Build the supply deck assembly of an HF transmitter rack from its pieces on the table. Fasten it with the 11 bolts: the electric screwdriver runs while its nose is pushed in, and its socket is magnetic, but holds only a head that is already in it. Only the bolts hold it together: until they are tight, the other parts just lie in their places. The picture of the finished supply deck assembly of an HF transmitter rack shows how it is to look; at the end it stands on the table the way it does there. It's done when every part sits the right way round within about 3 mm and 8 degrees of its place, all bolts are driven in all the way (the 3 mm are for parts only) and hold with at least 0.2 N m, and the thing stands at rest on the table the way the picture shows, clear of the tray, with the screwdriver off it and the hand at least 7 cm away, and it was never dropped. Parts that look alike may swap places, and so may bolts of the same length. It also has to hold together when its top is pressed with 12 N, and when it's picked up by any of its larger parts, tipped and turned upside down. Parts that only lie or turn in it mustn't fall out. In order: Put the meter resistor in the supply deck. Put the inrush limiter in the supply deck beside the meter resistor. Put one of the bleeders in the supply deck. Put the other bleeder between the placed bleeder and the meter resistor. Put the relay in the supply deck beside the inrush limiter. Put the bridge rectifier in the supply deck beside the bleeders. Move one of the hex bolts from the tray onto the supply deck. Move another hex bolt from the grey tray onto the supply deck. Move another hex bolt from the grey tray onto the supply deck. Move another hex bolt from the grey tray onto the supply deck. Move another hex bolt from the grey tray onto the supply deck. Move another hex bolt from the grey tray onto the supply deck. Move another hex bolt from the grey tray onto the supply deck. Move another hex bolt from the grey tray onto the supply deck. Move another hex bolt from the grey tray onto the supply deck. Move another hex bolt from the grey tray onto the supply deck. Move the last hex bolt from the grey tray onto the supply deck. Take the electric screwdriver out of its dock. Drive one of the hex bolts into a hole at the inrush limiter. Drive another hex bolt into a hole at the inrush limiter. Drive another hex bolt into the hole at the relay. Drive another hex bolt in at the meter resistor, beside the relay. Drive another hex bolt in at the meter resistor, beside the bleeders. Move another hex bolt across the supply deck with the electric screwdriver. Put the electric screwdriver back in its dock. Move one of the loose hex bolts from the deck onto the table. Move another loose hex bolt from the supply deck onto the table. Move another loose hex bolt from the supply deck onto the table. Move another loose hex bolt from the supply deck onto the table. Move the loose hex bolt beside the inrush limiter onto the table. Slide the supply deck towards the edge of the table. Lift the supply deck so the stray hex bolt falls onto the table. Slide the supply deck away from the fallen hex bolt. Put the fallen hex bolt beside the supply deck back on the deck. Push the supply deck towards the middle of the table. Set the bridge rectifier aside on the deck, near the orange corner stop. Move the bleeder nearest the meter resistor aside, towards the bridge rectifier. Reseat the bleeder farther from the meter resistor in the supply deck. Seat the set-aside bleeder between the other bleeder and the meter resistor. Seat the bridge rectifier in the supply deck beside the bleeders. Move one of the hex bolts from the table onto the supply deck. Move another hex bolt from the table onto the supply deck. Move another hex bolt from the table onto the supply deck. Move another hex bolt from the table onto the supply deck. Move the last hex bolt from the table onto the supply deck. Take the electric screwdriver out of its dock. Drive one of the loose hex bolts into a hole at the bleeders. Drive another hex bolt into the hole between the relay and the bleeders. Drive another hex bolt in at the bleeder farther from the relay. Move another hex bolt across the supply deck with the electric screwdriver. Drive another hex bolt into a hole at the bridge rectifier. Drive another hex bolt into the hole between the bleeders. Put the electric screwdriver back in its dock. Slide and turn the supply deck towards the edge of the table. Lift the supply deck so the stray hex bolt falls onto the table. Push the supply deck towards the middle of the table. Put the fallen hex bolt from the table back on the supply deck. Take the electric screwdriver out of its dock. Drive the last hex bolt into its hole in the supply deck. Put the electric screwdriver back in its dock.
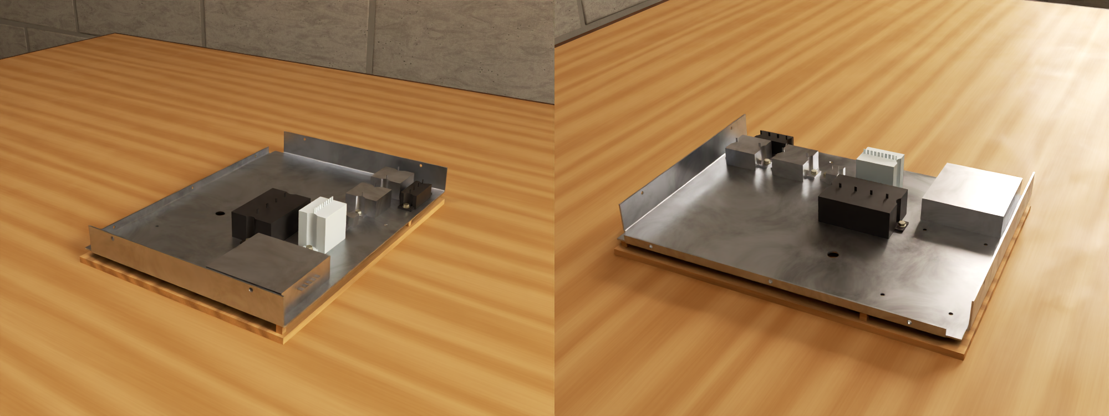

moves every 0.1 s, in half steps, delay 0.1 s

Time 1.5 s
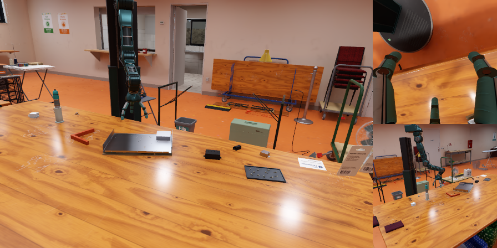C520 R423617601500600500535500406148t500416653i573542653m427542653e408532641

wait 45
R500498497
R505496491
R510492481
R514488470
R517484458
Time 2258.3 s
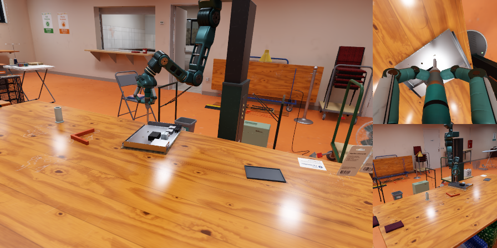C520 R454582545500600502597500525024t500480636i518510637m483510636e514552590

Ri477490480m523490482
Rt500510494i477490480m523490482
Ri477490480m523490482
Ri477490480m523490482
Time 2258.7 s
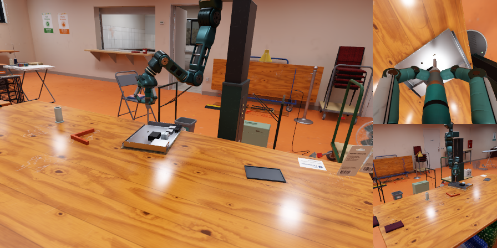C520 R454582545499600502597500525024t500480636i518510637m483510636e514552590

Ri477490480m523490482
Ri477490480m523490482
Ri476490480m523490482
R503502500i476490480m523490482
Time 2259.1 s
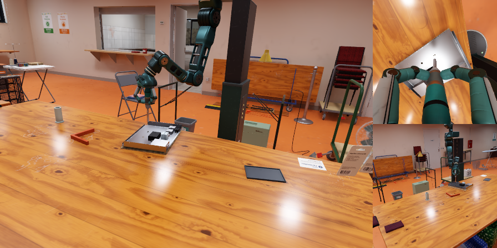C520 R454582545499600502597500525024t500480636i518510637m483510636e514552590

R509520498500498500500i476490480m523490482
R515536496i476490480m523490482
R512528495500498500500i476491480m523490482
R506508498i476491480m523490482
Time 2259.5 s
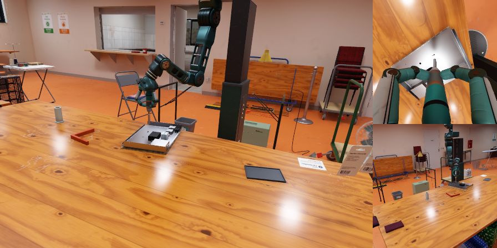C520 R456587544500600502597500526024t500480636i518510637m483510636e516553592

Ri476491480m523490481
Ri476491480m523490481
Ri476491480m523490481
Ri476491480m523490481
Ri476491480m523490481
Ri476491480m523490481
Ri476491480m523490481
Ri476491480m523490481
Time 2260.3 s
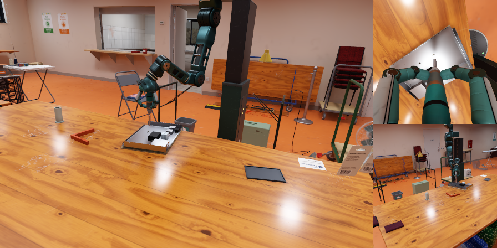C520 R456587544499600502596500526024t500480636i518510637m483510636e517553592

Ri476491480m523490481
Ri476491480m523490481
Ri476491480m523490481
Ri476491480m523490481
Ri476491480m523490481
Ri476491480m523490481
Ri476491479m523490481
Ri476491479m523490481
Ri476491479m523490481
Ri476491479m523490481
Ri476491479m523490481
Ri476491479m523490481
Ri476491479m523490481
Ri476491479m523490481
Ri476491479m523490481
Ri476491479m523490481
Ri476491479m523490481
Ri476491479m523490481
Ri476491479m523490481
Ri476491479m523490481
Ri476491479m523490481
Ri476491479m523490481
Ri476491479m523490481
Ri476491479m523490481
Ri476491479m523491481
Ri476491479m523491481
Ri476491479m523491481
Ri476491480m523491481
Ri476491480m524491481
Ri476491480m524491481
Ri476491480m524491481
Ri476491480m524491481
Ri476491480m524491481
Ri476491479m524491480
Ri476491479m524491480
R500502500i476491480m524491481
R496508501t500509495i476491480m524491481
R493518504i476491479m524491481
R491528505i476491479m524491481
